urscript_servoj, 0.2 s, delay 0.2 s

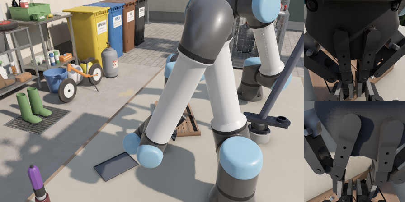R joints 49 29 100 130 90 -37, 360 134 812, 1 2 -100, 100 -6 1, 5. L joints -15 16 143 108 32 34, 363 150 808, -18 -92 -34, -98 20 0, 32. Camera 72 1046 1454, 34 -82 -47, -93 -38 -2
servoj([0.8588, 0.5018, 1.7482, 2.2734, 1.5663, -0.6498]) # right
rq_move(241) # right
servoj([-0.2574, 0.2828, 2.4887, 1.8849, 0.5630, 0.5990]) # left
rq_move(159) # left

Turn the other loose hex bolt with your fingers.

servoj([0.8597, 0.5287, 1.7702, 2.3149, 1.5707, -0.6751]) # right
rq_move(255) # right
servoj([-0.2538, 0.2868, 2.4785, 1.8726, 0.5677, 0.5937]) # left
rq_move(255) # left
